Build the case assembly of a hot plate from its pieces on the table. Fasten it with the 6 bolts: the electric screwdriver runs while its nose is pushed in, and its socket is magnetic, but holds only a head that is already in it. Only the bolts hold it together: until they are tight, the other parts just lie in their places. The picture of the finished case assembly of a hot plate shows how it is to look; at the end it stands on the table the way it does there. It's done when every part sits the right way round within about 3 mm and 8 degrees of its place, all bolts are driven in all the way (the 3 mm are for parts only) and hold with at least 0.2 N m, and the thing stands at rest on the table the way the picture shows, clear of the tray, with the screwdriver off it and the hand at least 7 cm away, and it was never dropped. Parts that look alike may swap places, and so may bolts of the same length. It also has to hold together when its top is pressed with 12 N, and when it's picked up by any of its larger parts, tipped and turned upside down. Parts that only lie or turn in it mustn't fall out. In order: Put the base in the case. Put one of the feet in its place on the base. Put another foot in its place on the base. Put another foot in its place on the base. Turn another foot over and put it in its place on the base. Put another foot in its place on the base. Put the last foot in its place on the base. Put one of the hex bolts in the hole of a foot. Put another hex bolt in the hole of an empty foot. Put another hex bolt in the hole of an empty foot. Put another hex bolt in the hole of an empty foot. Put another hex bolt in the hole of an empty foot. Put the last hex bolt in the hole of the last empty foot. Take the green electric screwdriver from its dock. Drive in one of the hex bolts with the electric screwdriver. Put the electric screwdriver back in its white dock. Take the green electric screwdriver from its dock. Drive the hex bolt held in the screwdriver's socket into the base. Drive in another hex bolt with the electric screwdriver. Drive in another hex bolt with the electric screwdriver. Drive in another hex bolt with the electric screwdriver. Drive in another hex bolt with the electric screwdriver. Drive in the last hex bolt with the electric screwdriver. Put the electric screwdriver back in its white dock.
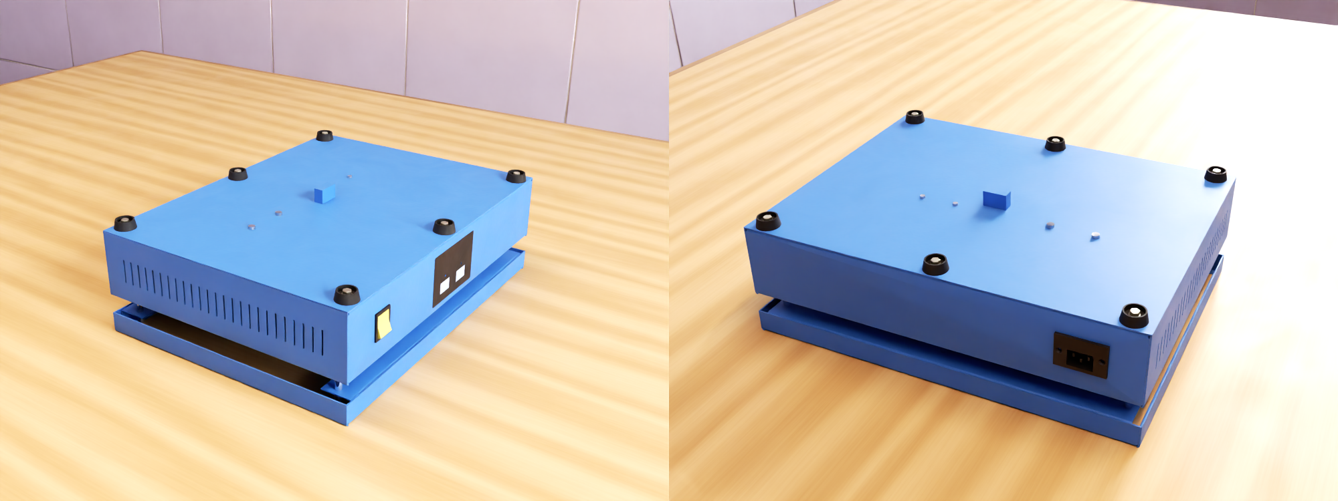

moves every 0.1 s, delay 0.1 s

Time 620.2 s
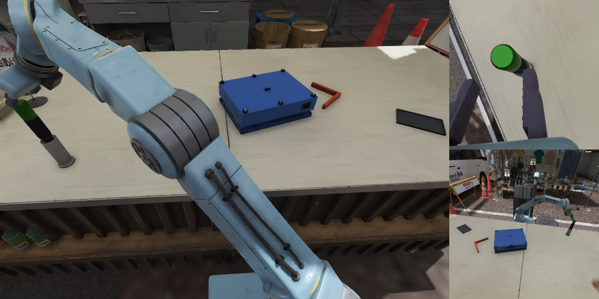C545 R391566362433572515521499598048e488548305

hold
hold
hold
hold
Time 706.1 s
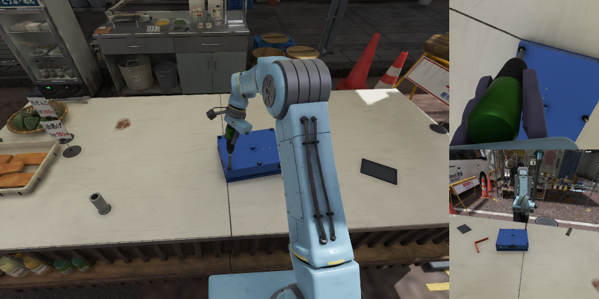C545 R507636396473594478439501580030e536550336

hold
hold
hold
hold
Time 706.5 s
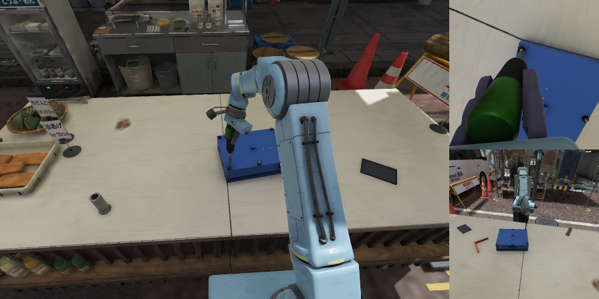C545 R507636396473594478439501580030e536550337

hold
hold
hold
hold
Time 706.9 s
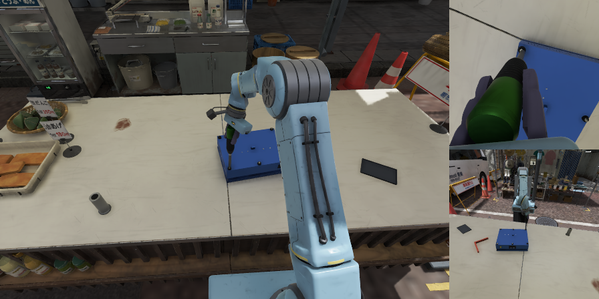C545 R507636396473594478439501580030e536550337

hold
hold
hold
hold
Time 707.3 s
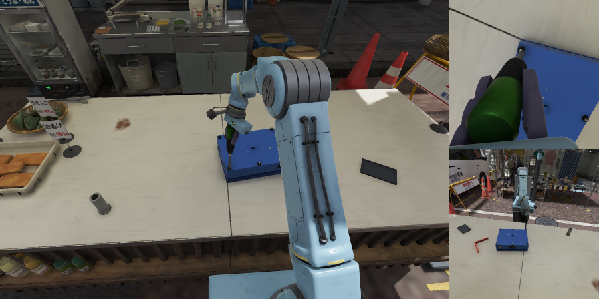C545 R507636396473594478439501580030e536550337

hold
hold
hold
hold
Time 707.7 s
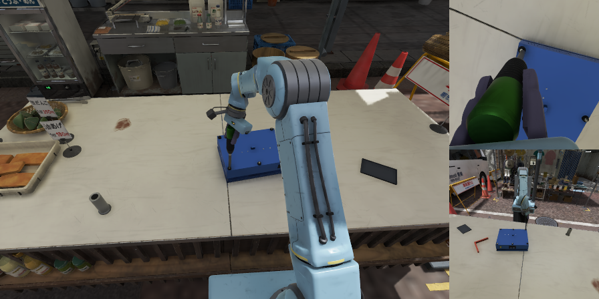C545 R507636396473594478439501579030e536550337

hold
hold
hold
hold
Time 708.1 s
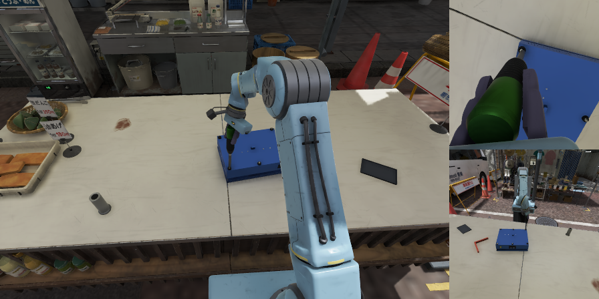C545 R507636396473594478439501580030e536550337

hold
hold
hold
hold
